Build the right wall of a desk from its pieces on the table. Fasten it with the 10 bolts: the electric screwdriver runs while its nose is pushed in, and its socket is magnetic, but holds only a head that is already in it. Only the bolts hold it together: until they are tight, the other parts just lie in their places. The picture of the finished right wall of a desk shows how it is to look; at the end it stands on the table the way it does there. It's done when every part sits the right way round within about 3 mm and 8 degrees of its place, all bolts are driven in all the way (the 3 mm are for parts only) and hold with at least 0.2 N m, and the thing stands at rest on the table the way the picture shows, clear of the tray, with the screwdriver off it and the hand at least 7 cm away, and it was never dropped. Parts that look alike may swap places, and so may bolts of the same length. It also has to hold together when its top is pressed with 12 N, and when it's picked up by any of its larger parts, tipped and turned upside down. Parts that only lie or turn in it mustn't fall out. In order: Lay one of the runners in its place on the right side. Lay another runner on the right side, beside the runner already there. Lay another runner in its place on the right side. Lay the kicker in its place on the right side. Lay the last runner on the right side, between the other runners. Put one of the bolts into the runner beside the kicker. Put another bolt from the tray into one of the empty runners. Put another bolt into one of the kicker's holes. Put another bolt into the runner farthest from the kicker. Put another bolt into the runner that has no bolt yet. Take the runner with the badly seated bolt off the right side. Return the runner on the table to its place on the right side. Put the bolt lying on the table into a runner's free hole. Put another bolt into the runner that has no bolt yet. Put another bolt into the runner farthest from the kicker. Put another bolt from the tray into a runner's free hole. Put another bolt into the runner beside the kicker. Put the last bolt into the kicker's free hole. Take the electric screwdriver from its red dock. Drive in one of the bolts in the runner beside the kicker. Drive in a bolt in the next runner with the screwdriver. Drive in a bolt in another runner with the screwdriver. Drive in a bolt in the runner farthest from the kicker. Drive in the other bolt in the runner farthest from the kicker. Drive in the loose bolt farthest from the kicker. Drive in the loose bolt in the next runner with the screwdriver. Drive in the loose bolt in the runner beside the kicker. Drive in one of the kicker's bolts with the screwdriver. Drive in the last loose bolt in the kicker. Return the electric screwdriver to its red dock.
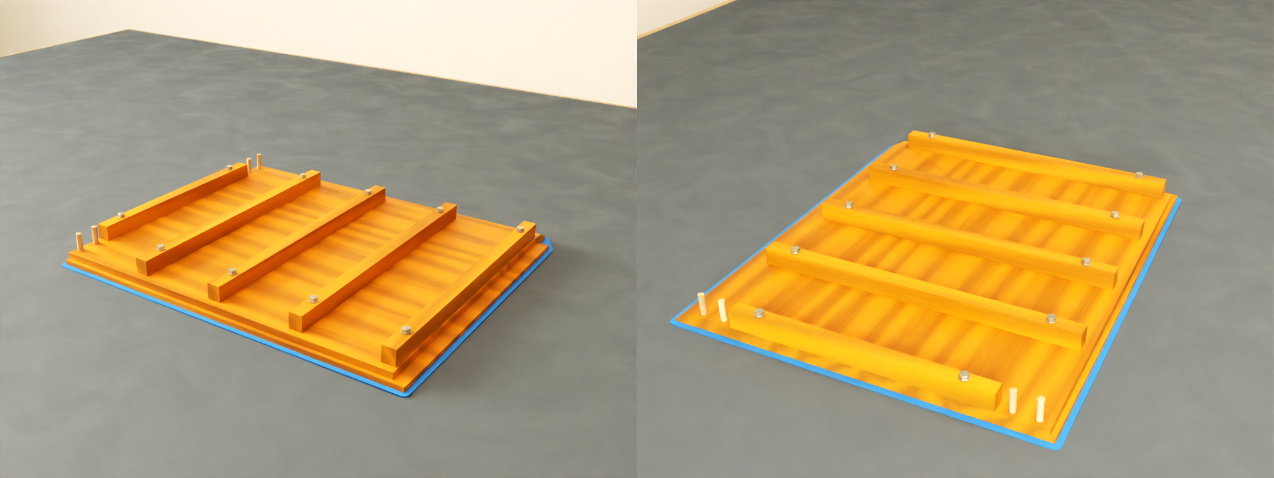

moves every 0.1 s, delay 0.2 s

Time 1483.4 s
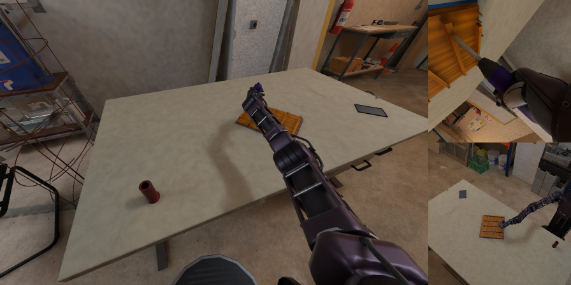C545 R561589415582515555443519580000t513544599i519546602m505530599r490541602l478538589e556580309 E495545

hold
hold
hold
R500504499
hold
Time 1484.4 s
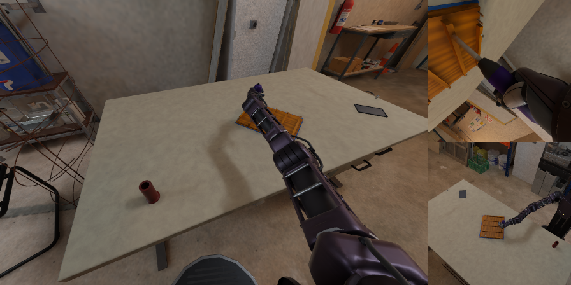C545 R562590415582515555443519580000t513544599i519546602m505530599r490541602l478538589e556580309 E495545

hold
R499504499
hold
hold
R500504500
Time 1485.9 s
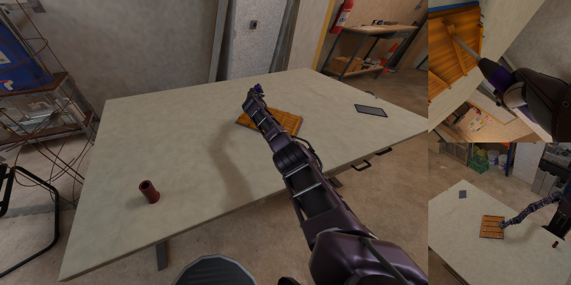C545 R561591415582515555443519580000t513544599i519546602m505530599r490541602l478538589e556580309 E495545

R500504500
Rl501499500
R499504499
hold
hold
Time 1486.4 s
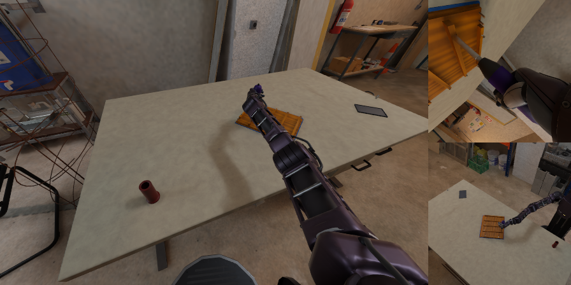C545 R562591415582516555443519580000t513544599i519546602m505530599r490541602l478538589e556580309 E495545

Rl502499499
hold
hold
hold
Rl502499500
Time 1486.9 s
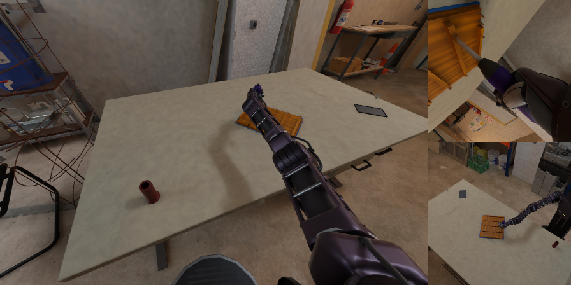C545 R562591415582516555443519580000t513544599i519546602m505530599r490541602l478538589e556580309 E495545

hold
hold
hold
hold
hold
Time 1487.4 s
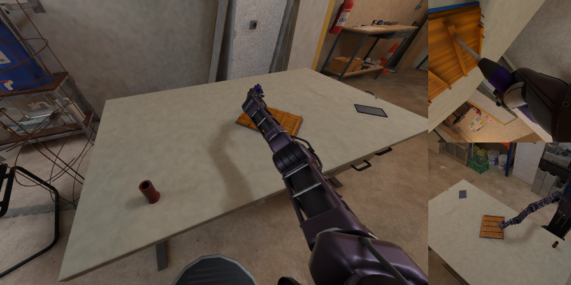C545 R562591415582516555443519580000t513544599i519546602m505530599r490541602l478538590e556580309 E495545

Rl503498499
Re488514497
hold
hold
hold
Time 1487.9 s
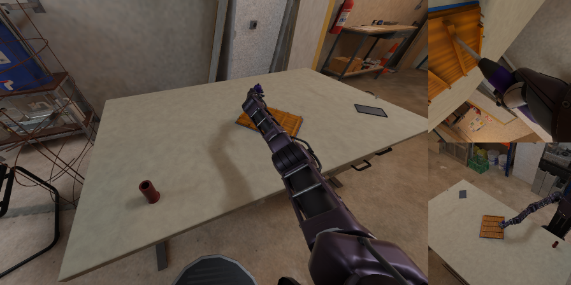C545 R561591415582516555443519580000t513544599i519546602m505530599r490541602l478538590e553583308 E495545

hold
hold
Rl502498499
hold
hold
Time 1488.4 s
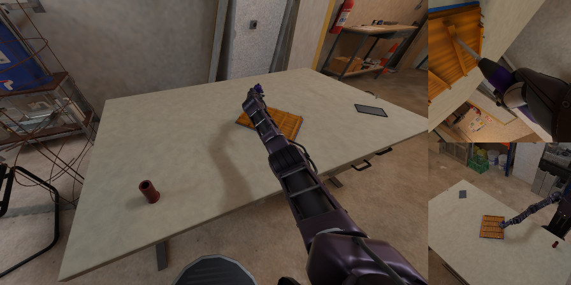C545 R562591415582515555443519580000t513544599i519546602m505530599r490541602l478538590e553583308 E495545

Rl502499499
hold
hold
hold
hold
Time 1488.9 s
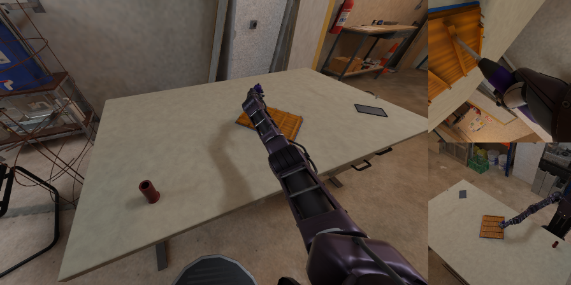C545 R562591415582515555443519580000t513544599i519546602m505530599r490541602l478538589e553583308 E495545

hold
Rl501499500
hold
hold
hold
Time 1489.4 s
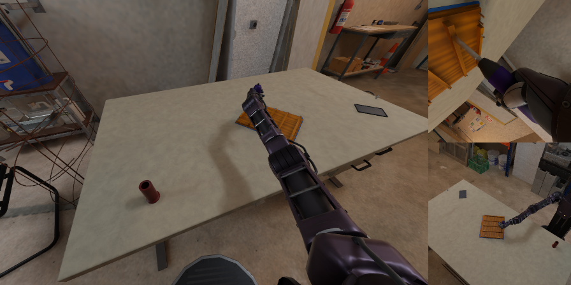C545 R562591415582515555443519580000t513544599i519546602m505530599r490541602l478538589e553583308 E495545

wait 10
Rl503499499
hold
hold
Rl502498499
hold
hold
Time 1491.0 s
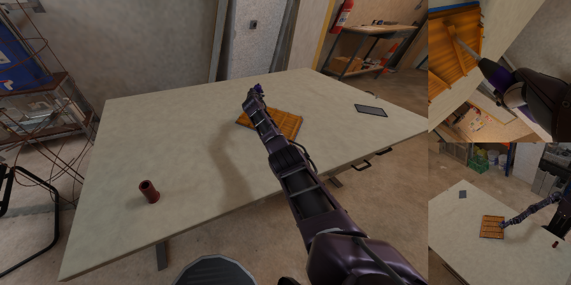C545 R562591415582515555443519580000t513544599i519546602m505530599r490541602l478538589e553583308 E495545

hold
Rl501499500
hold
hold
hold
Rl502499499
hold
hold
hold
hold
Rl502499500
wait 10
R499502499
R500499500
R501496499
R503491497500502500500
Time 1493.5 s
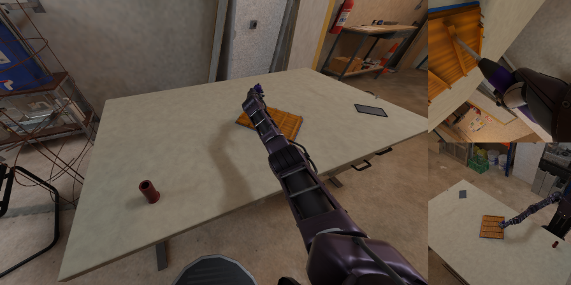C545 R561590415582516555443519580000t513544599i519546602m505530599r490541602l478538590e553583308 E495545

R507488493500505500500
R513484489501507499500
R519487485500509500500
R523493484499511501500
R523497484499512501500
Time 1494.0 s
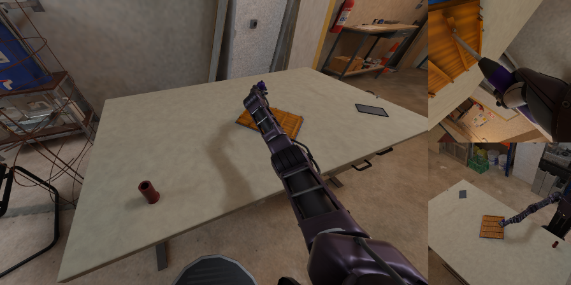C546 R566585411586515549449520584000t513544599i519546602m505530599r490541602l479538590e556583307 E495545

R520499486500510500500
R514499488500508500500
R510499490500505501500
R506499493500503501500
hold
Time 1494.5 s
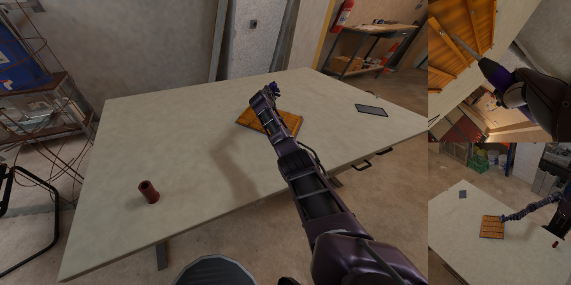C546 R577585404593516533465520591000t513544599i519546602m505530599r490541602l479538590e560585305 E495545

hold
hold
Rl501499499
hold
hold
hold
Rl500499500
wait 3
Rl501499500
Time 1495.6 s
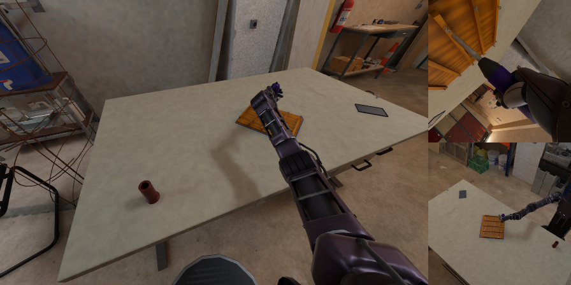C546 R578585403594516531466520592000t513544599i519546602m505530599r490541602l478538590e560585305 E495545

hold
hold
hold
hold
hold
hold
hold
hold
Rl502499499
hold
hold
Rl501498499
hold
hold
Rl501499500
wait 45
Rm500500501
R498497497
R497496496
R498497496m500499499
hold
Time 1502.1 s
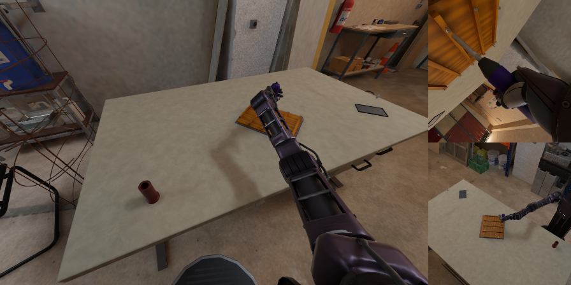C546 R578585402594517531466520592000t513544599i519546602m504530600r490541602l478538590e560586305 E495545

Rl501499499
hold
Rm500499499
hold
hold
hold
hold
hold
hold
Rl500499500
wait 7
Rl501499499
hold
hold
Rl501499500
Rm500498499
hold
hold
hold
hold
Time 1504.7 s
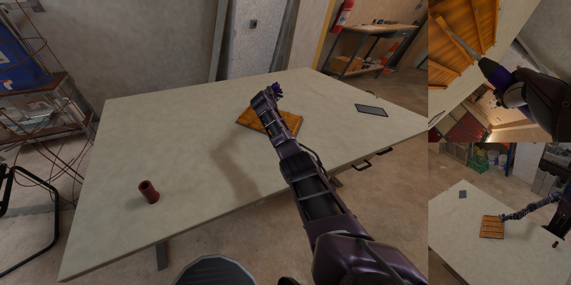C546 R578585402594516531466520592000t513544599i519546602m504530599r490541602l478538590e560586305 E495545

hold
hold
Rt506519489
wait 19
R499499499
R499500499
R499501498
R499501498
R499501498
R499501499
R499500499
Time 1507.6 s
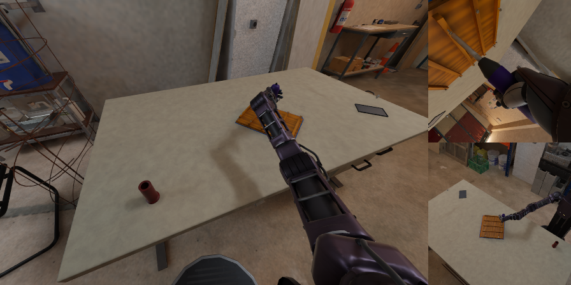C546 R578586402594516531466520592000t513544599i519546602m504530599r490541602l478538590e560587304 E495545

R499499499
R499499498
R499500498
hold
R499499499
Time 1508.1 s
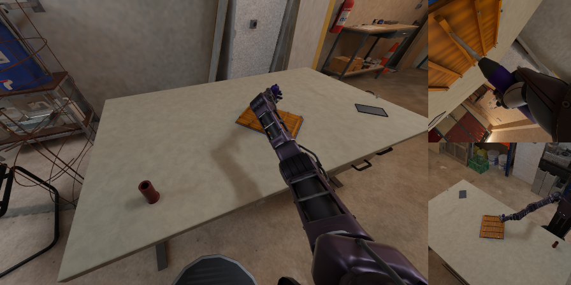C546 R578587402594517531466520592000t513544599i519546602m504530599r490541602l478538590e560587304 E495545

hold
R499499499
hold
R499499498
R499499498l502499499
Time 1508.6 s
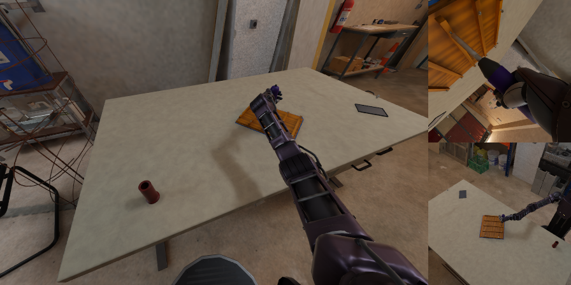C546 R578588402594517531466520592000t513544599i519546602m504530599r490541602l478538590e560587304 E495545

R499500499
hold
Rl501498499
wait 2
Rm500498498l500499500
R499499499
hold
Rl501500500e494505499
hold
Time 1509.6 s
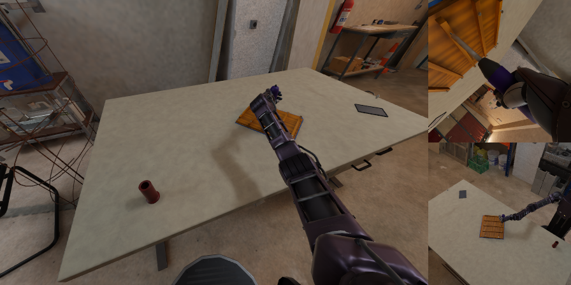C546 R578588402593517531466520592000t513544599i519546602m504529598r490541602l478538589e560587304 E495545

hold
Rl501499499
Rm500499499l501498499
hold
hold
Rl501499500
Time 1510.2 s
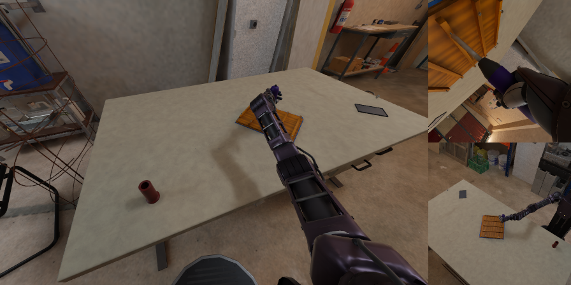C546 R578588402593517531466520592000t513544599i519546602m504530599r490541602l478538590e559588304 E495545

hold
hold
Rl501499500
hold
hold
Rm500499500
Rl502499499
hold
Rm500498499
hold
Rl501498499
hold
hold
Rl501500500
hold
hold
Rl501499500
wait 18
R499501499
R499502499
hold
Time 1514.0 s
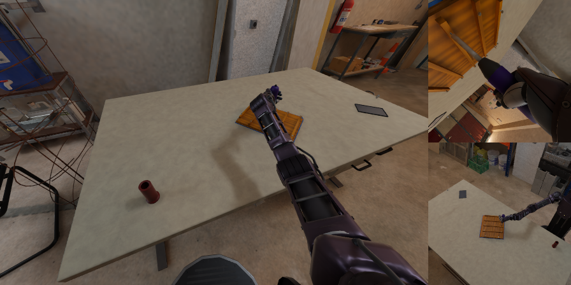C546 R578588402594517531466520592000t513544599i519546602m504529599r490541602l478538590e559588304 E495545

R499502499
Rl502499499
R500503499
hold
Rl502498499
R499503499l501498499
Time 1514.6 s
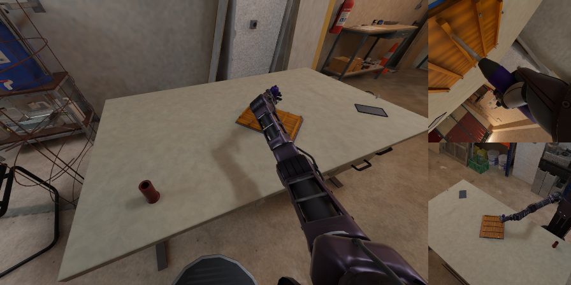C545 R578588402593517531466519592000t513544599i519546602m504529599r490541602l479538589e559588304 E495545

hold
Rl501499500
Rl501500500
R499503500
hold
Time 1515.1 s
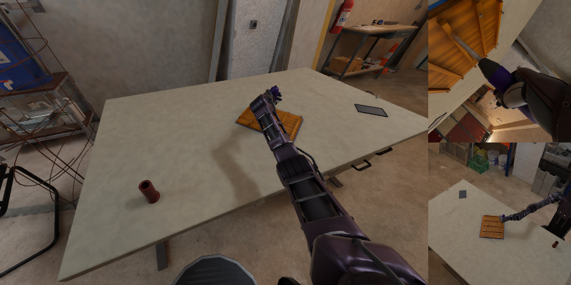C545 R578589402593517531466519592000t513544599i519546602m504529599r490541602l478538589e559589304 E495545

hold
R500503499
hold
hold
Re496504499
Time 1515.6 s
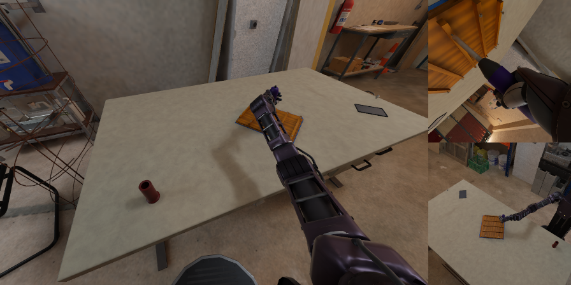C545 R578589402593517531466519592000t513544599i519546602m504529599r490541602l478538589e559589304 E495545

hold
hold
hold
hold
hold
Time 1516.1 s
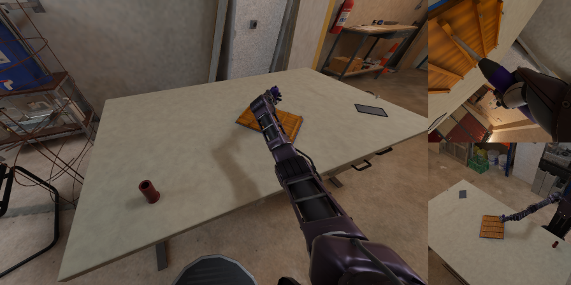C545 R578589402593517531466519592000t513544599i519546602m504529599r490541602l478538589e558589304 E495545

hold
hold
hold
hold
hold
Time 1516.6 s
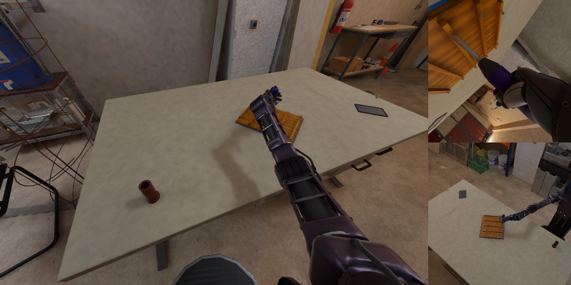C545 R578589402593517531466519592000t513544599i519546602m504529599r490541602l478538589e558589304 E495545

hold
hold
hold
hold
hold
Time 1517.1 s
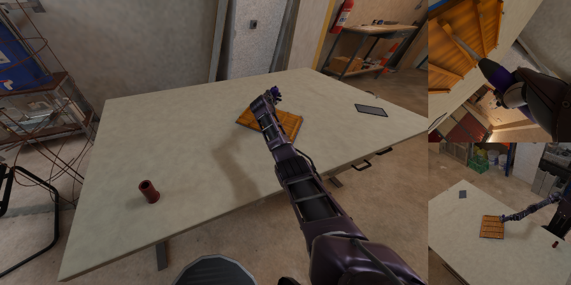C545 R578589402593517531466519592000t513544599i519546602m504529599r490541602l478538589e558589304 E495545

hold
hold
R499502499
R499503499l501499500
hold
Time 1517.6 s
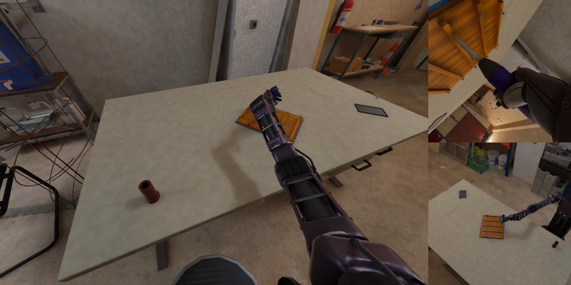C545 R578589402593517531466519592000t513544599i519546602m504529599r490541602l478538589e558589304 E495545

hold
hold
R500503499
hold
hold
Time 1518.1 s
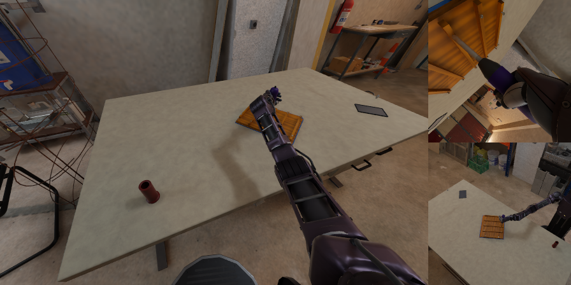C545 R578589402593517531466519592000t513544599i519546602m504529599r490541602l477538590e558590304 E495545

R499503500
hold
hold
R500503499
hold
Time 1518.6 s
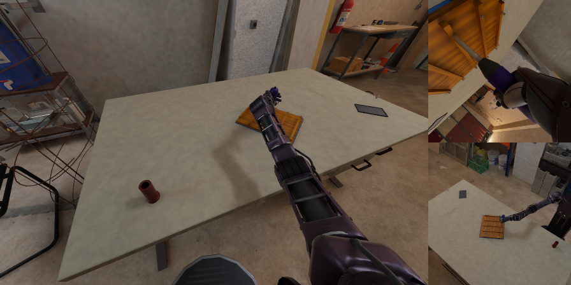C545 R578590402593517531466519592000t513544599i519546602m504529599r490541602l477538590e557589304 E495545

Rl502499499
hold
hold
R499503499
Rl501499500
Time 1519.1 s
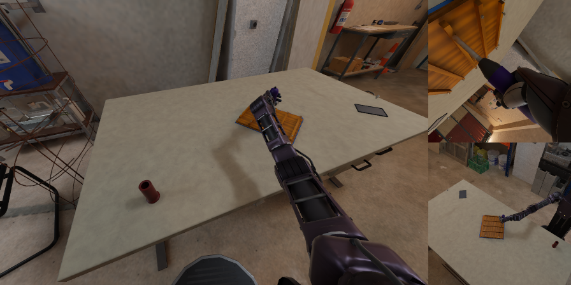C545 R578590402593517531466519592000t513544599i519546602m504529599r490541602l478538589e558590304 E495545

hold
hold
hold
hold
R500503500
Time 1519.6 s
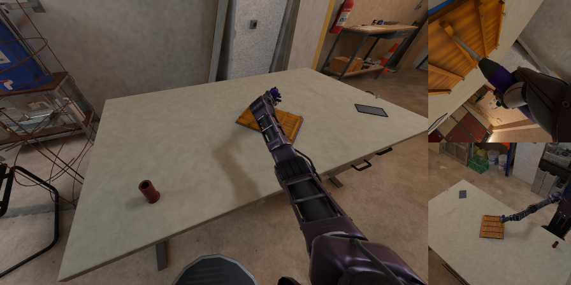C545 R578590402593517531466519592000t513544599i519546602m504529599r490541602l478538590e558590304 E495545

hold
R499503499
hold
hold
Rl502499499
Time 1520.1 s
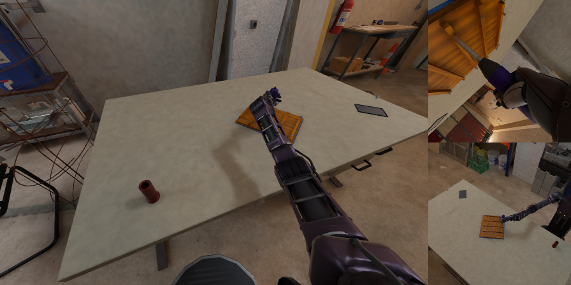C545 R578590402593517531466519592000t513544599i519546602m504529599r490541602l478538590e558590304 E495545

hold
hold
hold
R499503499l501498500
hold
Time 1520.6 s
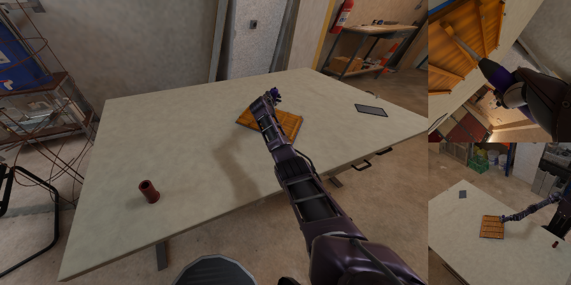C545 R578590402593517531466519592000t513544599i519546602m504529599r490541602l478538589e557590304 E495545

R500503499t507519489l501499500
R500503499l501500500
hold
hold
Rl502499499
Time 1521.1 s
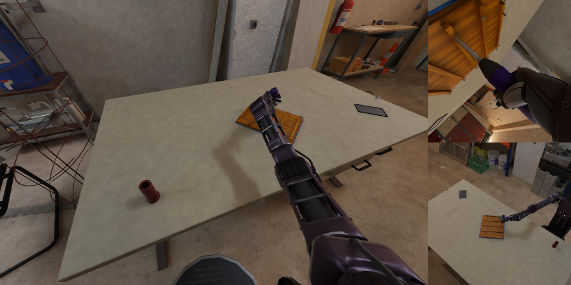C545 R578591402593518531466519592000t513544599i519546602m504529599r490541602l478538589e558590304 E495545

hold
R499504500
hold
R499503499
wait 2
R500503500
hold
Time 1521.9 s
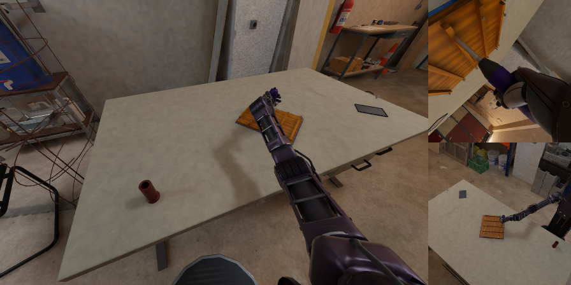C545 R578591402593517531466519592000t513544599i519546602m504529599r490541602l478538589e557590304 E495545

hold
hold
Re493506498
hold
hold
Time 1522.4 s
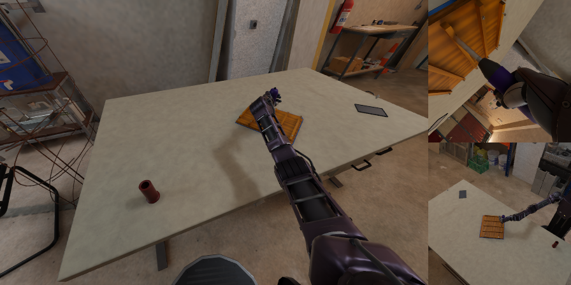C545 R578591402593518531466519592000t513544599i519546602m504529599r490541602l478538589e556590304 E495545

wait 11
Rl501499500
hold
hold
hold
hold
hold
R499502499
R500499499
R502495498
R507490495
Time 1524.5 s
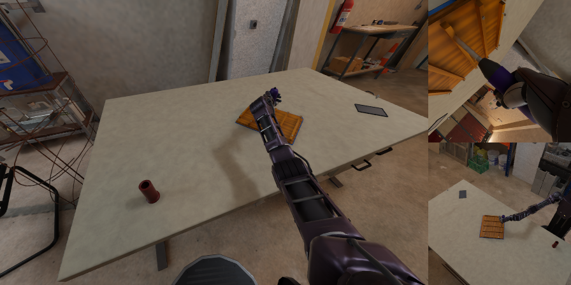C545 R578590402593518531466519592000t513544599i519546602m504529599r490541602l478538590e556591304 E495545

R513487491
R519483485
R523487482499500500500
R523492483
R520496486
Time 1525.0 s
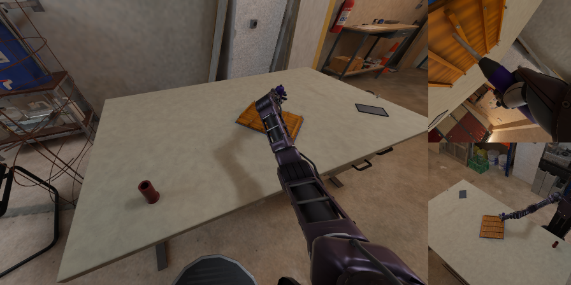C546 R585585398593517531466520592000t513544599i519547602m504529599r490541602l478538590e563593300 E495545

R514498489
R508498493
hold
R500498498
hold
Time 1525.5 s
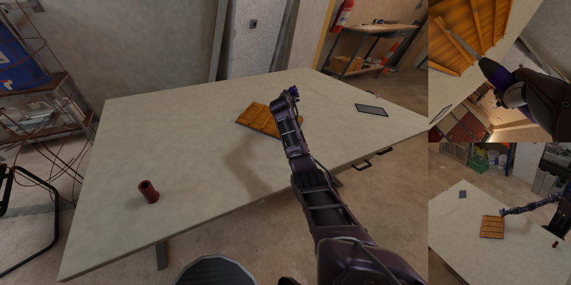C546 R593584392593517531466521592000t513544599i519547602m504529599r490541602l478538590e568595297 E495545

hold
hold
hold
hold
hold
hold
hold
hold
hold
hold
hold
hold
hold
hold
hold
hold
Rt506518489
hold
hold
Rt506518490
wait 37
Rl501500500
hold
hold
Rl501499499
hold
Rl501498499
hold
hold
Rm500498498l501500500
hold
hold
Rl500499499
Rm500498499l500498499
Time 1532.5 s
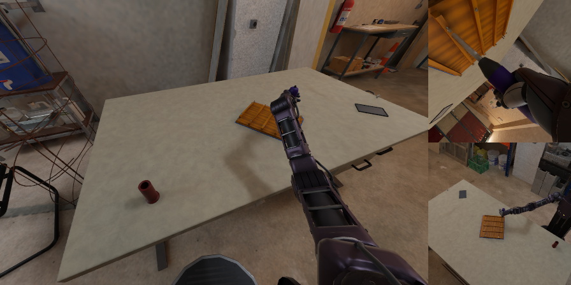C546 R593584392594517531466521592000t513544599i519547602m504529598r490541602l478538589e568595297 E495545

hold
Rl501499500
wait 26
Rm500499499
hold
hold
hold
hold
hold
hold
hold
hold
hold
hold
hold
Rm500499500
hold
hold
Rm500498499
hold
hold
hold
R498500499
R498502499
R498502498
R499501498
R499501499
